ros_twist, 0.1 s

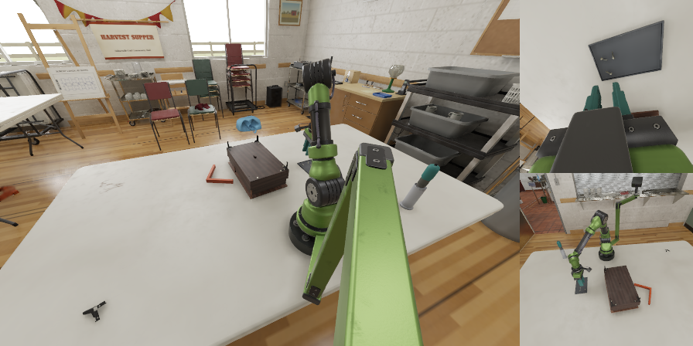R 125 -415 95, 16 -8 -98, -65 74 -17, 24. Camera 16 421 561, 33 -73 -60, -91 -41 0

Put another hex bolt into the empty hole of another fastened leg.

twist: {linear: {x: -0.056, y: -0.019, z: -0.130}, angular: {x: -0.09, y: 0.28, z: 0.13}}
gripper: {position: 0.024}
